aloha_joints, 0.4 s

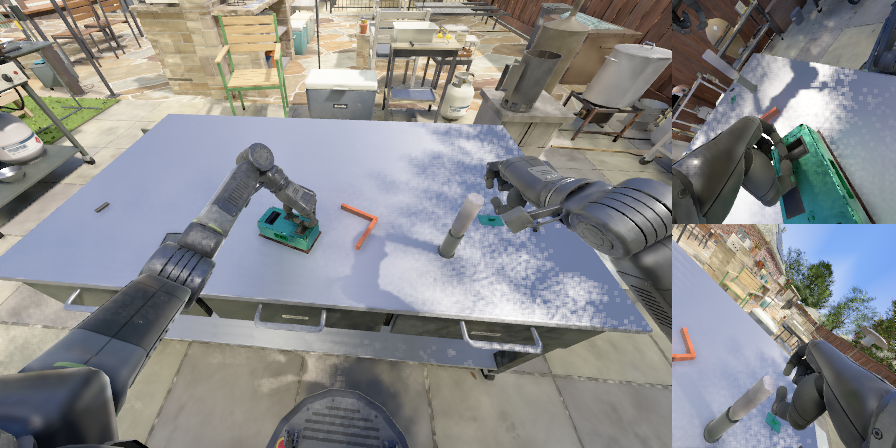R joints 35 55 -18 129 36 -70 31, 507 -263 257, 46 1 -89, 87 21 46, 7, tips 18 31 106, 18 64 108, 7 44 74, -10 40 66, -21 39 60. L joints 57 17 -29 55 71 -94 -89, 571 150 54, 11 -3 -99, 25 97 -1, 1, tips 19 -34 107, 20 -55 108, 6 -45 63, -10 -43 56, -22 -42 51. Torso joints 266. Base. Head 6 45. Camera 104 7 593, 66 7 -75, 10 -99 -1
[1.000, 0.292, -0.498, 0.955, 1.240, -1.649, -1.556, 0.01, 0.019, -0.034, 0.107, 0.020, -0.055, 0.108, 0.006, -0.045, 0.063, -0.010, -0.043, 0.056, -0.022, -0.042, 0.051, 0.618, 0.956, -0.322, 2.250, 0.622, -1.221, 0.548, 0.08, 0.018, 0.031, 0.106, 0.018, 0.064, 0.108, 0.007, 0.044, 0.074, -0.010, 0.040, 0.066, -0.021, 0.039, 0.060, 0.266, 0.000, 0.000, 0.000, 0.100, 0.782]

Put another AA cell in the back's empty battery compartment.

[1.054, 0.259, -0.524, 0.843, 1.230, -1.688, -1.553, 0.00, 0.020, -0.044, 0.102, 0.020, -0.046, 0.103, 0.006, -0.045, 0.062, -0.010, -0.043, 0.056, -0.021, -0.042, 0.051, 0.617, 0.957, -0.321, 2.251, 0.622, -1.221, 0.548, 0.08, 0.018, 0.031, 0.106, 0.019, 0.063, 0.108, 0.007, 0.044, 0.074, -0.010, 0.040, 0.066, -0.021, 0.040, 0.060, 0.266, 0.000, 0.000, 0.000, 0.100, 0.782]
